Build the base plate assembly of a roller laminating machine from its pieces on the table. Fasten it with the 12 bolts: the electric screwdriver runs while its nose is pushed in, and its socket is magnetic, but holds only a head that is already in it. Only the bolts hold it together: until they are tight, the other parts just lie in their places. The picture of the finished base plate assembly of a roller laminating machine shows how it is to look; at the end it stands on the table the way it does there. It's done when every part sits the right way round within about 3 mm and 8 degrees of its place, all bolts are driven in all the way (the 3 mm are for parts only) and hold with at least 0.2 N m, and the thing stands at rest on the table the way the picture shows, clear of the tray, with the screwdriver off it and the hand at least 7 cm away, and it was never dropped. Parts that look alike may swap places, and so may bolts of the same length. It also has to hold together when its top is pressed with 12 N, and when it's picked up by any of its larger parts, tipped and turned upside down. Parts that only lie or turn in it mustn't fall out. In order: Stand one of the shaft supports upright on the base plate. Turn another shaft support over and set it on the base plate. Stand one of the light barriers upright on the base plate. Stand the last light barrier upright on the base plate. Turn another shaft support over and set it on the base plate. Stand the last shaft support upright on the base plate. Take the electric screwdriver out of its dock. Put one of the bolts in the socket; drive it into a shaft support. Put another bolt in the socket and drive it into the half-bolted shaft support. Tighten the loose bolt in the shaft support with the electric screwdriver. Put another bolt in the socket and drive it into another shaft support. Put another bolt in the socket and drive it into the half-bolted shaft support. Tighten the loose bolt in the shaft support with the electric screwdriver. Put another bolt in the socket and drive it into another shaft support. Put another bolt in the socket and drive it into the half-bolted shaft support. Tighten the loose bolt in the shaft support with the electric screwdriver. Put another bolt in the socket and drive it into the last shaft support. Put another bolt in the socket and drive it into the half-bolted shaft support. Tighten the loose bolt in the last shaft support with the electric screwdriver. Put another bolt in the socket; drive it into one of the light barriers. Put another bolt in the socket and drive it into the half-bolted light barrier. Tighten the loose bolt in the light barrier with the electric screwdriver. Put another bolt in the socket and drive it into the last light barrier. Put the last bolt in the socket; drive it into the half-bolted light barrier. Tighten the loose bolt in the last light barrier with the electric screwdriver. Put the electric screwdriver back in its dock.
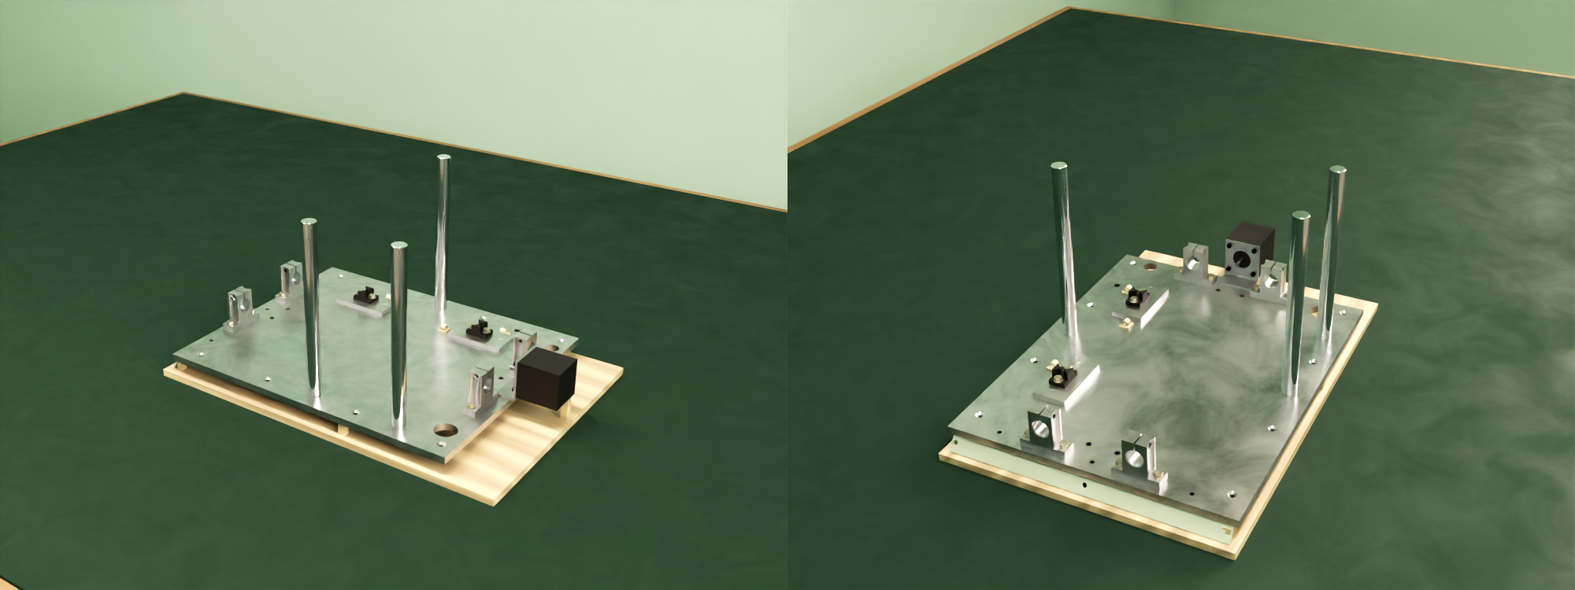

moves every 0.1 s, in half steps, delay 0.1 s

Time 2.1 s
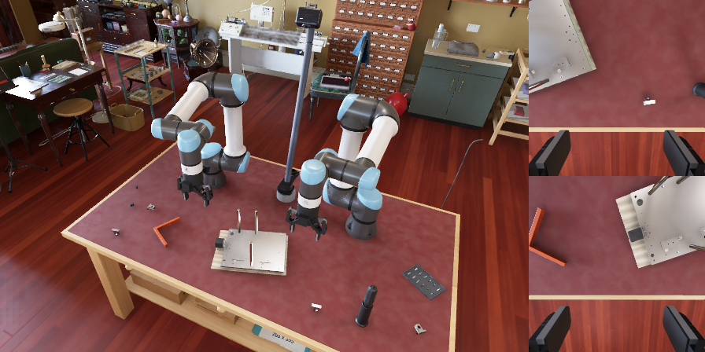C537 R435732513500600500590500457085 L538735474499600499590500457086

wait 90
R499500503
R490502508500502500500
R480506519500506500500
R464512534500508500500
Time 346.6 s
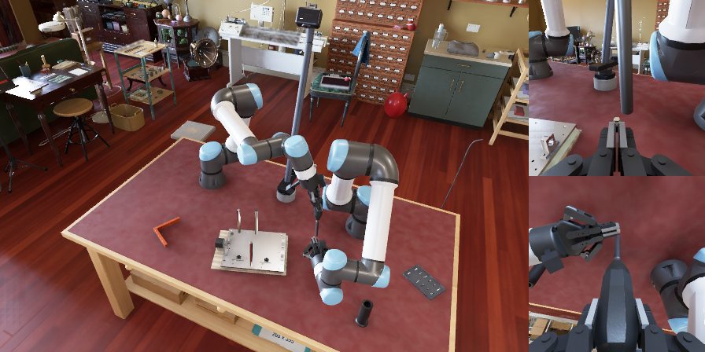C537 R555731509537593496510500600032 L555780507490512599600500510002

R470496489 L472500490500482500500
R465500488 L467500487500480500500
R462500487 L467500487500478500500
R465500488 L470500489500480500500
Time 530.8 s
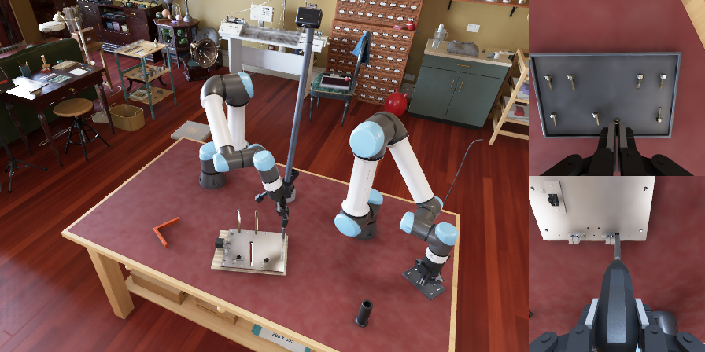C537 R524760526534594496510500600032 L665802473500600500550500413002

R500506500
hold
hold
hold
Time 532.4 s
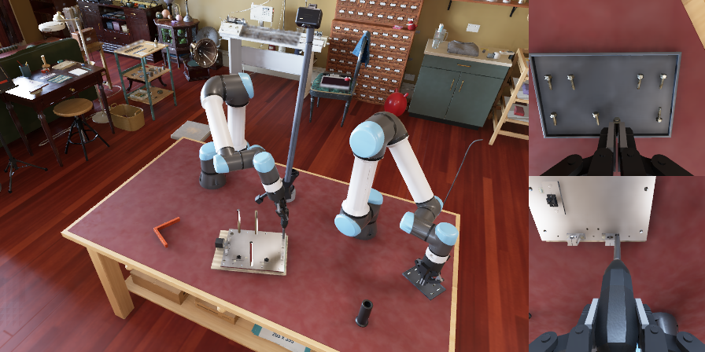C537 R524761526534594497510500600032 L665802473500600500550500413002

hold
hold
hold
R500510500
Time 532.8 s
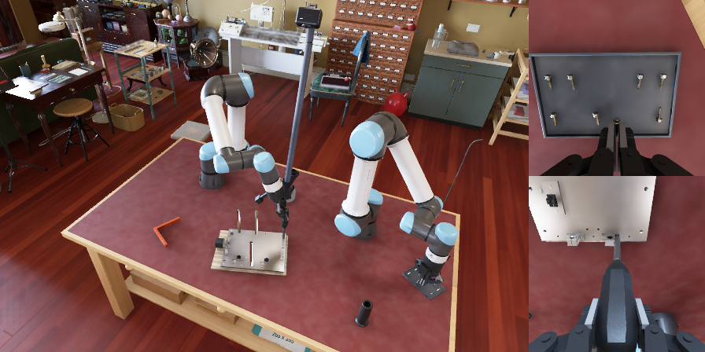C537 R525761526534594496510500600032 L665802473500600500550500413002

hold
R500510500
hold
hold
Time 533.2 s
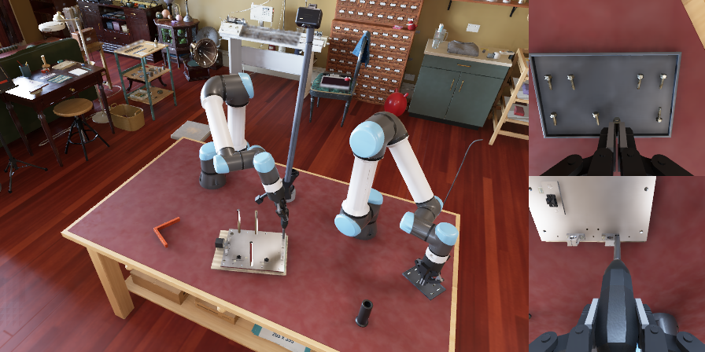C537 R525761526534594496510500600032 L665802473500600500550500413002

hold
R500510500
hold
hold
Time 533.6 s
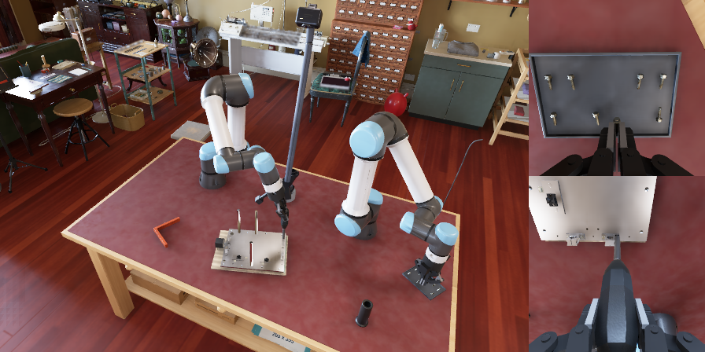C537 R525761526534594497509500600032 L665802473500600500550500413002

hold
hold
hold
hold
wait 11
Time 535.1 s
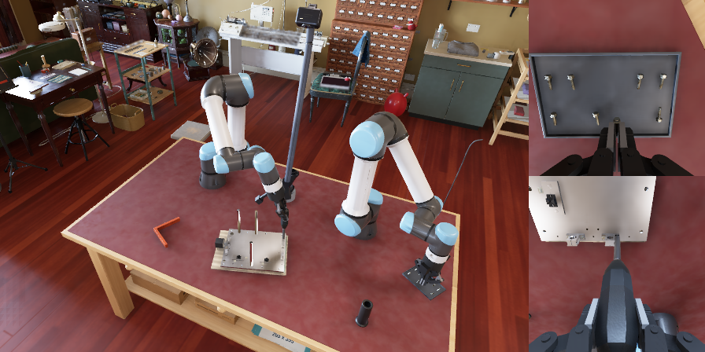C537 R525761526534594497510500600032 L665802473500600500550500413002

hold
hold
hold
hold
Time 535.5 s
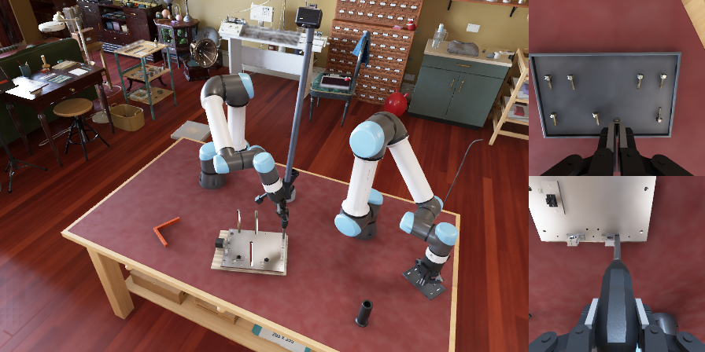C537 R525761526534594497510500600032 L665802473500600500550500413002

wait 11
L500498500
R500506500 L496494501501500502500
R500498500 L490490502502496506500
R500490500 L478484505506492509500
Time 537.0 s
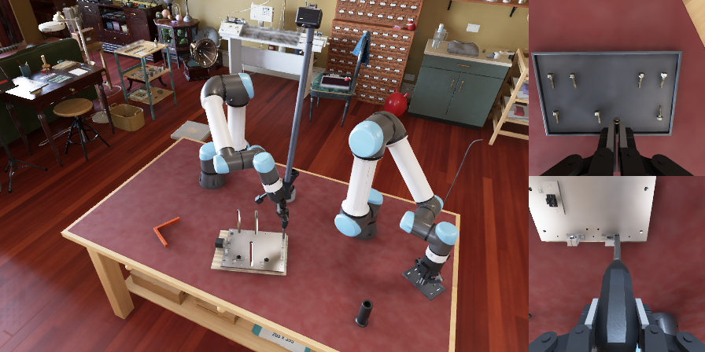C537 R525761526534594497510500600032 L665801473499600500550501414002

R500482500 L467476509510488513500
R500468500 L453470512512484519500
R502456499 L446470515515482522500
R507454495 L442470517520480522500
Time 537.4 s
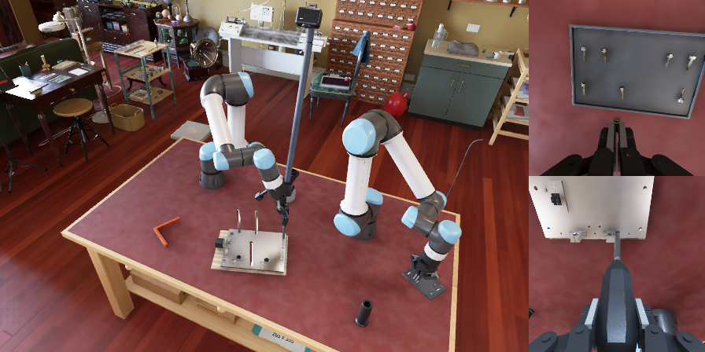C537 R525756526534594496510501600032 L656796476488599507558513420002

R515446490 L440470516524480523500
R527440482 L440472516525482520500
R539436474 L438474517526482517500
R551436466 L436476517528480517500
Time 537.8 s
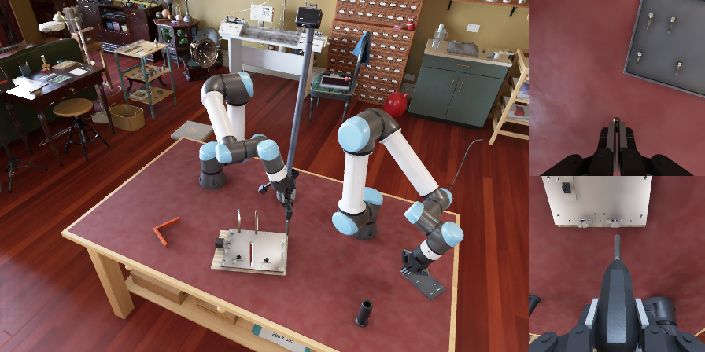C537 R529744523533594496510501600032 L643790479472594520566534433002

R557442464 L437480519529480514500
R555450465500500500500 L437480519530482511500
R544464471 L438482517532484509500
R530478479 L436482517533484508500
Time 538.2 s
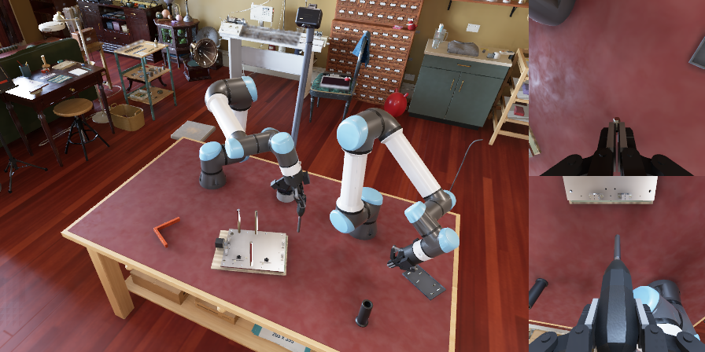C537 R541732516533594497510500600032 L629786483460585534570552452002

R519488488 L437484519535484505500
L436486517534486504500
L436488517535486501500
L436490517534486499500
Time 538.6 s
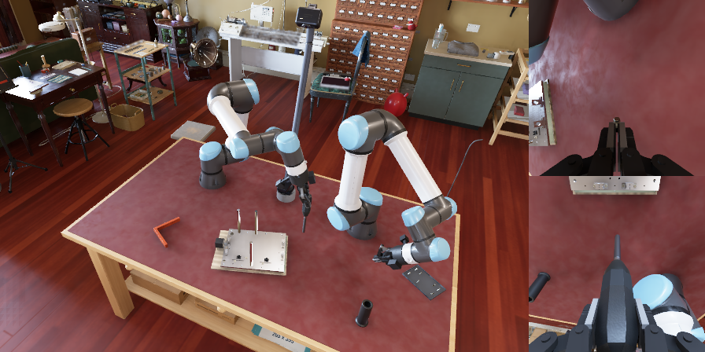C537 R544730514533594496510500600032 L615783487454574549573563474002

L436490517534488499500
R500498500 L437492519535488497500
L438494517535490495500
L436494517534490493500
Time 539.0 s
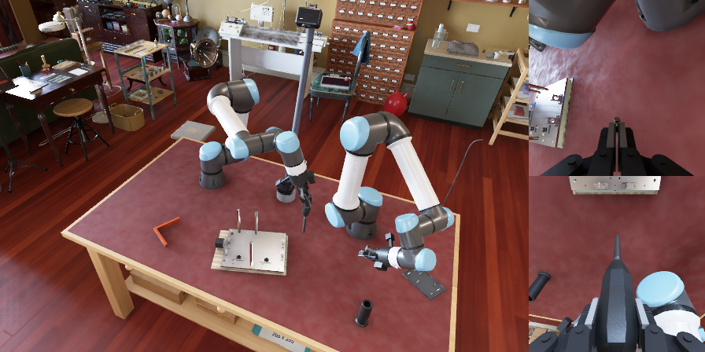C537 R544730514533594496510500600032 L601781491451561562577564498002

L436496517533492491500
L436498517532492489500
L438498517534492488500
L438500517533494487500
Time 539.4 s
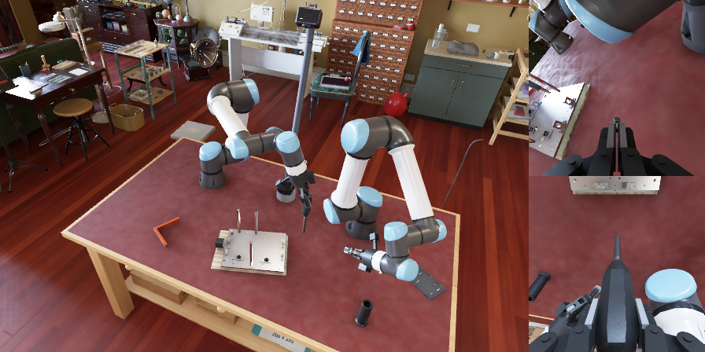C537 R544730514533594496510500600032 L587780495451548573581556518002

L436502517533494487500
L434502518533494485500
L438502517530496484500
L438504517530496484500
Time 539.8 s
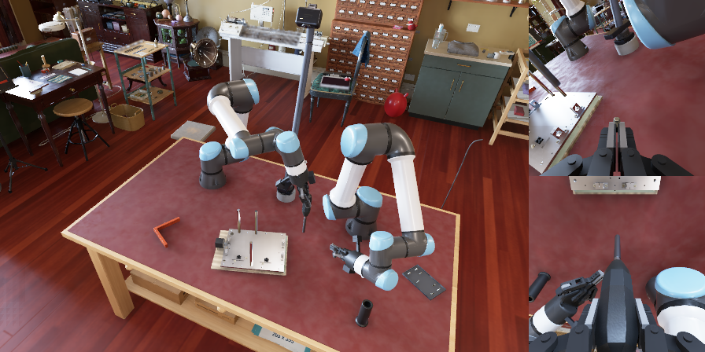C537 R544730514533594496510500600032 L572780499454534582586539532002

L438506517531496481500
L437506515529498482500
L438506517529498482500
L443506519527498481500
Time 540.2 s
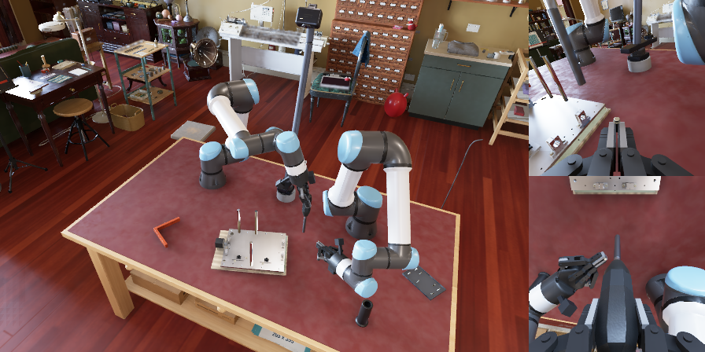C537 R544730514533594496510500600032 L558781503457522587590518540002

L447504519522500485500
L457500522517500489500
L467496526511498491500
L479492523
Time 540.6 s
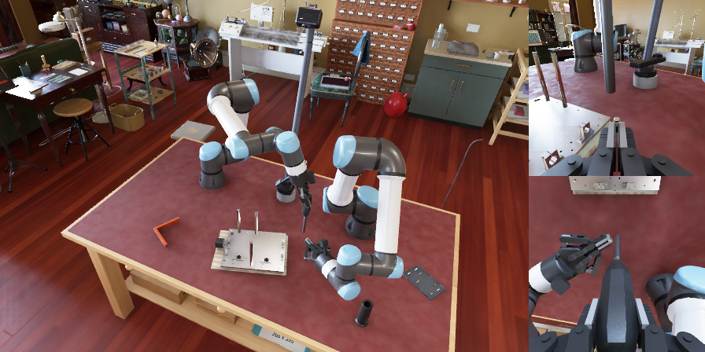C537 R544730514533594496510500600032 L548781507459513590591502541002

L487492520
L493494516
L497496508
L499498503
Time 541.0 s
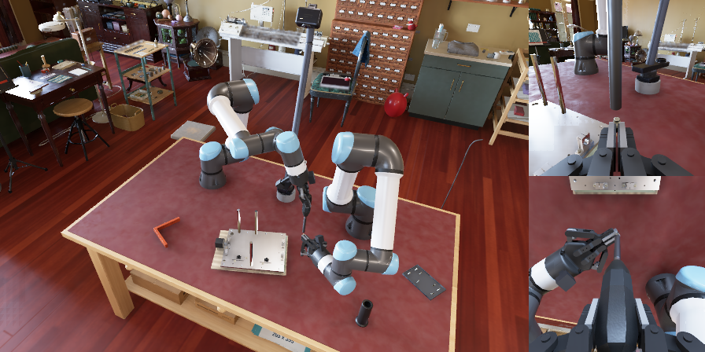C537 R544730514533594496510500600032 L545780511458513590591501542002

hold
hold
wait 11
L500496500
L500490500
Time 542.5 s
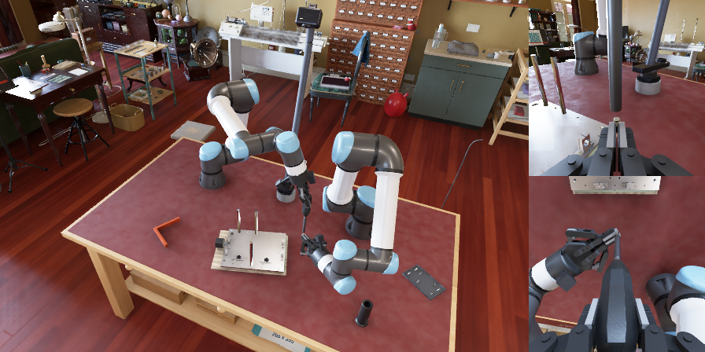C537 R544730514533594496510500600032 L545779512458513590591501542002

L499488498
L499490498
L500492500
L500492500
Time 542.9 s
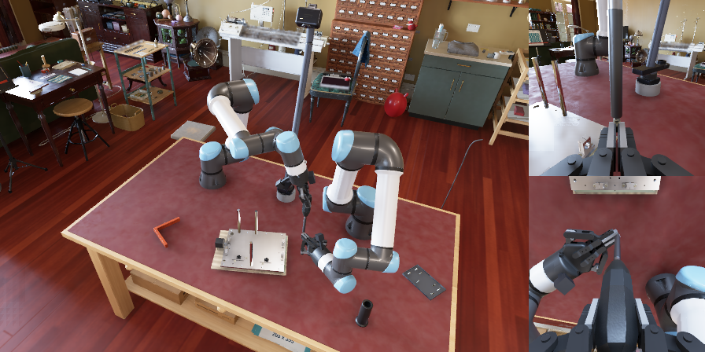C537 R544730514533594496510500600032 L545777511458513590591501542002

L500490500
L500488500
L500488500
L500490500
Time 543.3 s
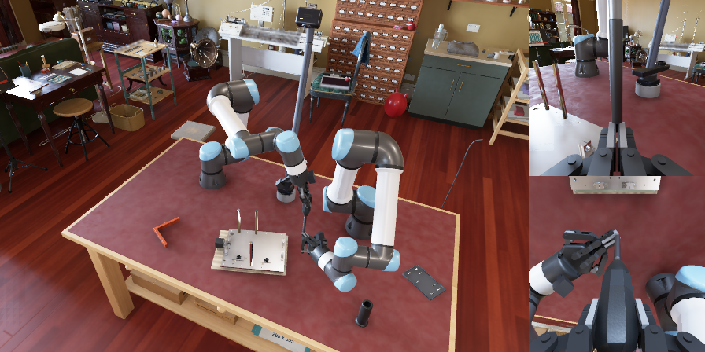C537 R544730514533594496510500600032 L545775511458513590591501542002

hold
hold
L500500500
L500506500
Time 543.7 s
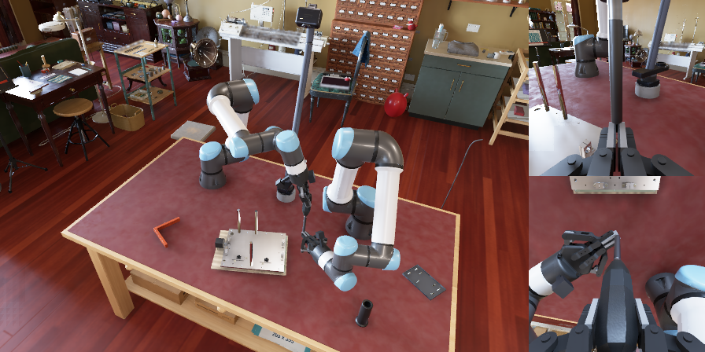C537 R544729514533594496510500600032 L545775511458513590591501542002

L500506500
hold
hold
hold
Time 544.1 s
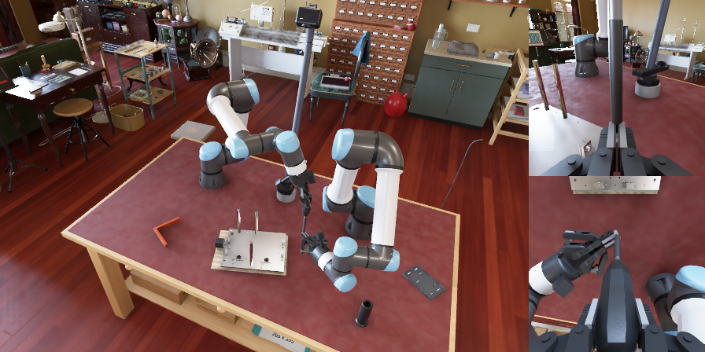C537 R544730514533594496510500600032 L545776511458513590591501542002

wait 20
L500500500502500499504
hold
L500500500501500502500
hold
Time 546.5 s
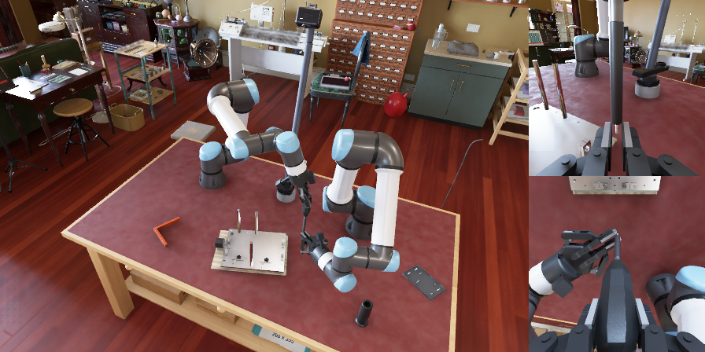C537 R544730514533594497510500600032 L545776511458512590591500542010

L502500499
L502500495
L504500490
L510502483
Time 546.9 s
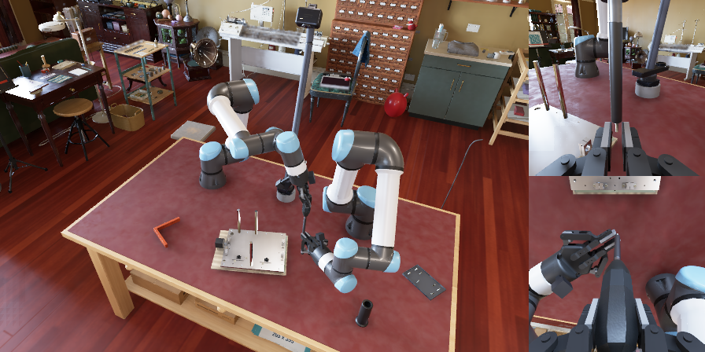C537 R544730514533594496510500600032 L545776511458512590591501542010

R496498500 L517504478496500501500
R485498500 L524504475493500505500
R470500499 L536504477489500509500
R451502502 L547506483482498514500
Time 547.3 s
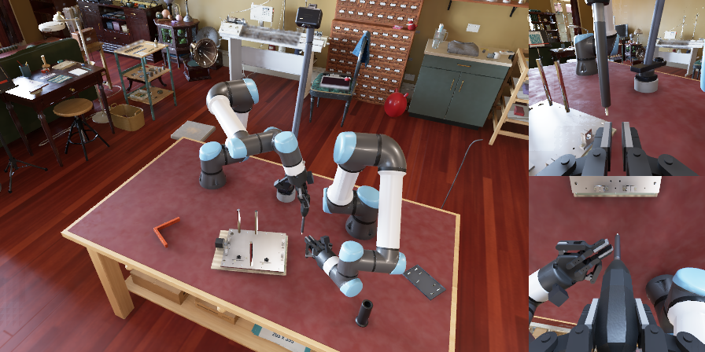C537 R542730514533594496510500600032 L550777506458514589591505542010

R432506502 L555506486475498519500
R415508502501500502500 L559506491473498519500
R404510502 L562506492471500520500
R399510502 L563506492469500519500
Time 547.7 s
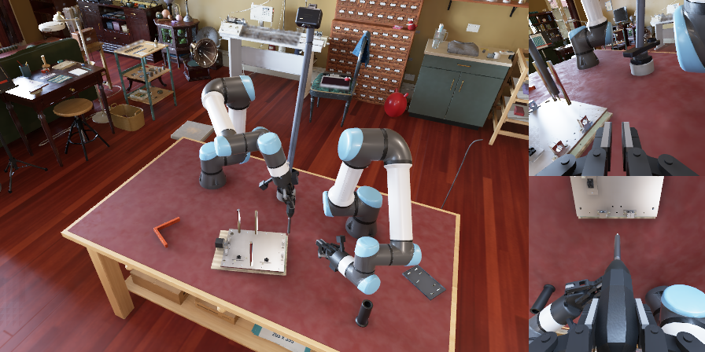C537 R526732514533594496510500600032 L563778503453524585588525541010

R402512503 L562506492469500519500
R402514503 L562508492468502517500
R400516504 L563508492467504515500
R404518502 L562508492467504515500
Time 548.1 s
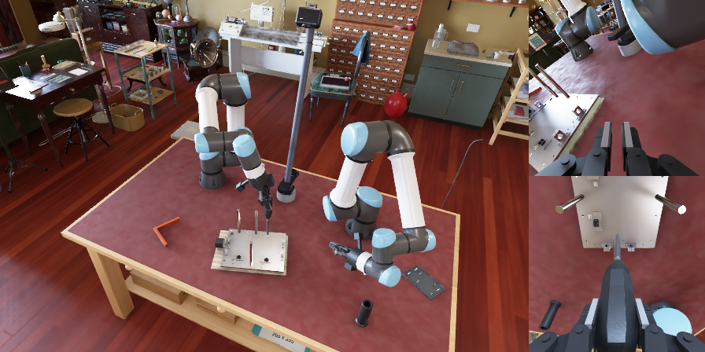C537 R503736515533594496510500600032 L577780501449536578582546533010

R404518502 L562510492467504513500
R402522503 L563510492466506512500
R406524501500500500500 L563510492466506512500
R409526500 L563510490465506510500
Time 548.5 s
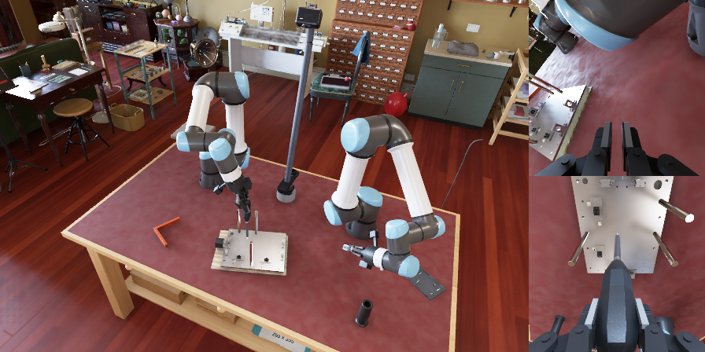C537 R482741515533594496510500600032 L591782499446549568577561517010

R415528502 L563510492464508508500
R430532502 L563510492465508505500
R449532501 L563512490465508503500
R472532500 L561512491465510503500
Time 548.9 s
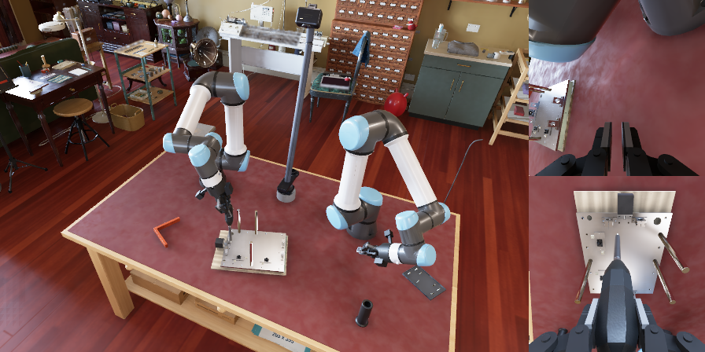C537 R465747516534594497510500600032 L605784497445562556573568497010

R485530500 L563512490464512502500
R494526500500500500500 L563514490465512499500
R500520500 L563514490466512496500
R500514500 L563514492465512495500
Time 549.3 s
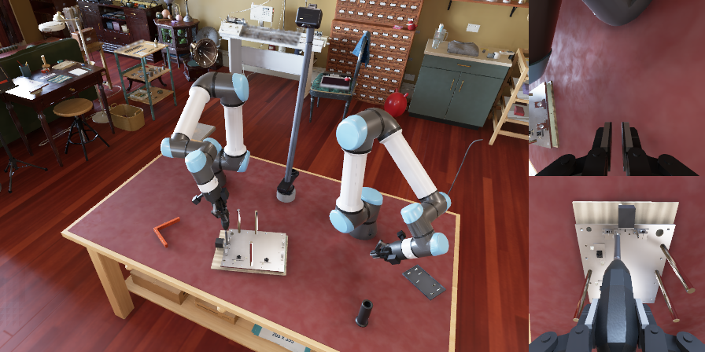C537 R462754516534594497510500600032 L619787495448574542571565473010

R500506500 L565514491467514492500
R500500500 L565514489468516489500
L563516490469516487500
L565516489470516484500
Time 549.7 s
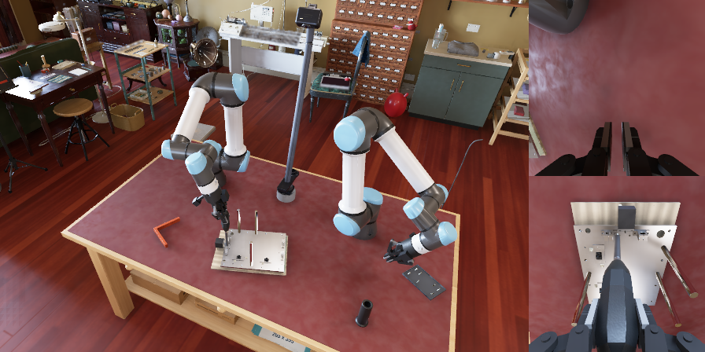C537 R462755516534594496510500600032 L633790493456586528570552451010

L563516490472516483500
L565516489473518481500
L565518489474518478500
L563518490478518477500
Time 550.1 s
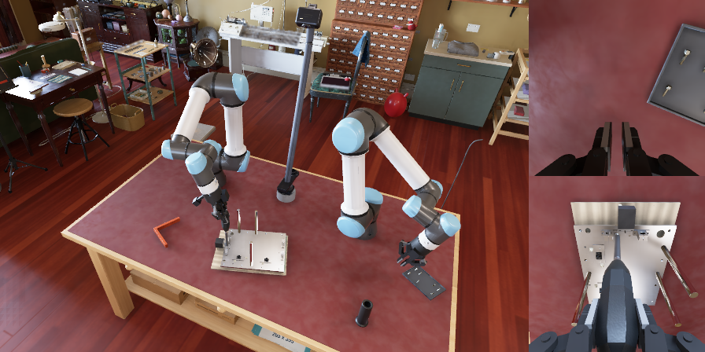C537 R462755516534594496510500600032 L648793491470594514568531433010

L563518492481518473500
L563520492484518472500
L555522491488516475500
L545524493491514478500
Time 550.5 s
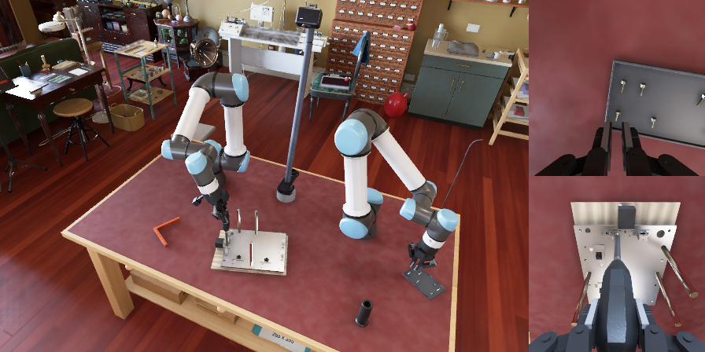C537 R462755516534594496510500600032 L662797489489599504562510422010

L533524495493510481500
L518524497496506489500
L509522496
L504516499
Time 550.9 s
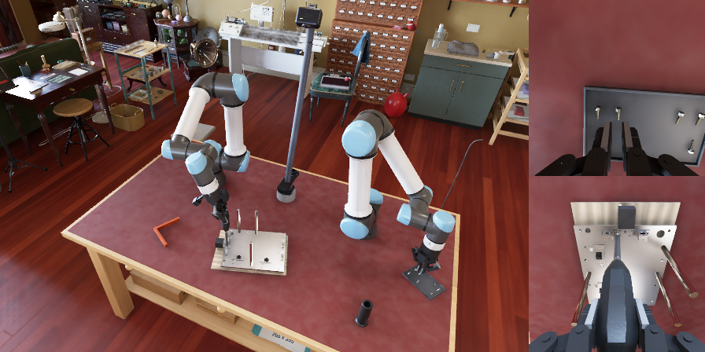C537 R462755516534594497510500600032 L668802488499600500557501418010

L500508500499500498500
hold
hold
hold
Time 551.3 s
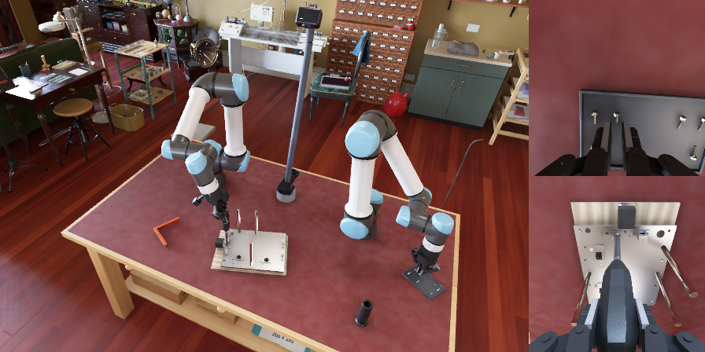C537 R462755516534594497510500600032 L668804488500600500557500418010

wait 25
R499500496
R500502494
R500502496
R499502498
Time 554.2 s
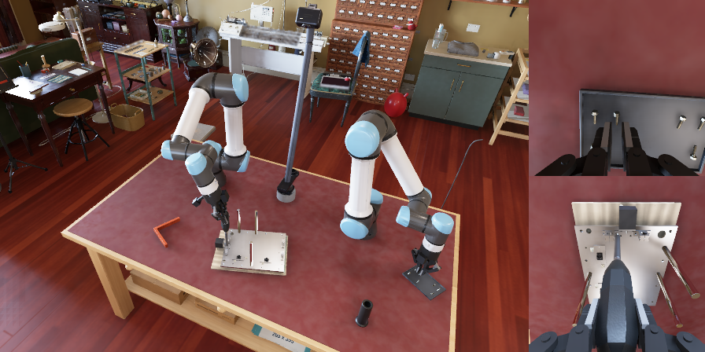C537 R462756515534594497510500600032 L668804488500600500557500418010

R500502500
R500504500
R500504500
R500504500
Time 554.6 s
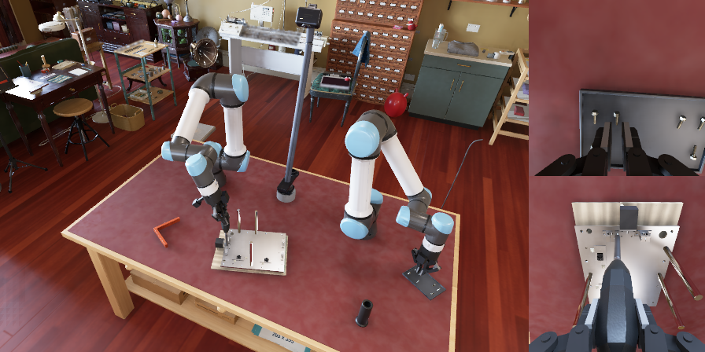C537 R462757515534594497510500600032 L668804488500600500557500418010

hold
hold
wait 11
R499498498
hold
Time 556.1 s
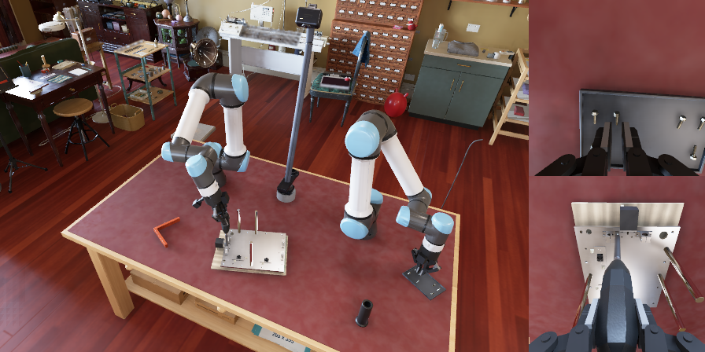C537 R462758515534594497510500600032 L668804488500600500557500418010

R499502498
R500504500
R500504500
R500504500
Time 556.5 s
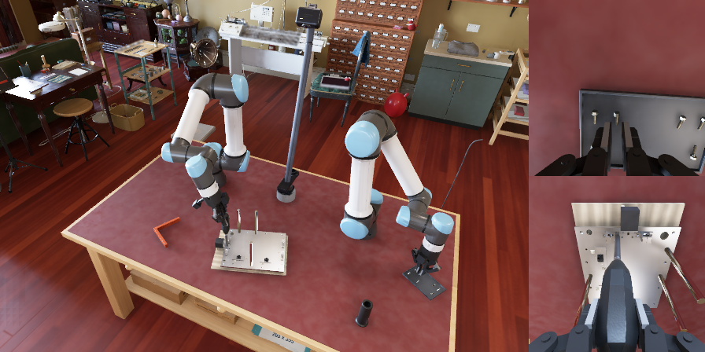C537 R462758515534594497510500600032 L668804488500600500557500418010

hold
hold
hold
R500500500
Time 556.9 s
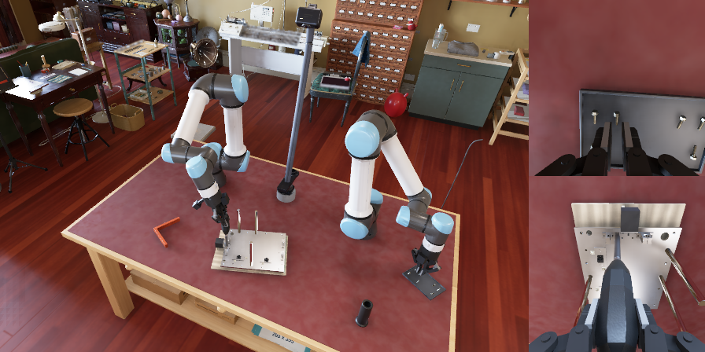C537 R462759515533594497510500600032 L668804488500600500557500418010

hold
R500502500
R500504500
R500508500
R500510500
R500510500
hold
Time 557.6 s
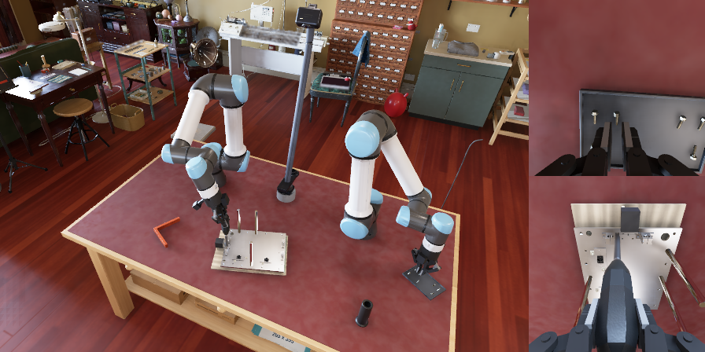C537 R462759514533594497510500600032 L668804488500600500557500418010

hold
hold
hold
hold
